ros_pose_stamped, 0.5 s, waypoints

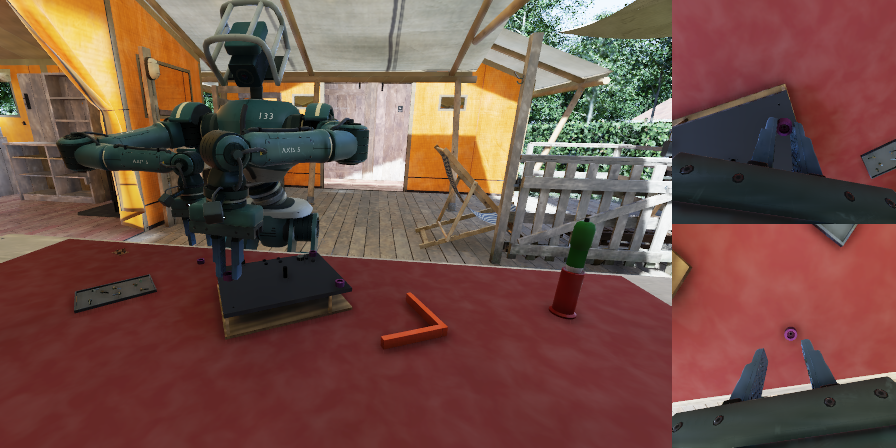R 318 -71 67, 0 5 -100, 0 -100 -5, 42. L 586 141 123, -1 -6 -100, 1 -100 6, 18. Base. Camera 1063 391 370, -95 -11 -30, -13 99 2
right_pose: {position: {x: 0.3183, y: -0.0709, z: 0.0669}, orientation: {x: -1.000, y: 0.000, z: -0.001, w: 0.026}}
right_gripper: {position: 0.0425}
left_pose: {position: {x: 0.5865, y: 0.1415, z: 0.1232}, orientation: {x: 0.999, y: 0.004, z: -0.003, w: 0.032}}
left_gripper: {position: 0.0183}
base: {forward: 0.0000, left: 0.0000, turn_left: 0.000}

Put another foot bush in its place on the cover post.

right_pose: {position: {x: 0.3149, y: -0.0713, z: 0.0488}, orientation: {x: -1.000, y: 0.001, z: 0.001, w: 0.001}}
right_gripper: {position: 0.0442}
left_pose: {position: {x: 0.5950, y: 0.1462, z: 0.1092}, orientation: {x: 1.000, y: -0.002, z: -0.001, w: 0.000}}
left_gripper: {position: 0.0124}
base: {forward: -0.0001, left: 0.0002, turn_left: 0.000}
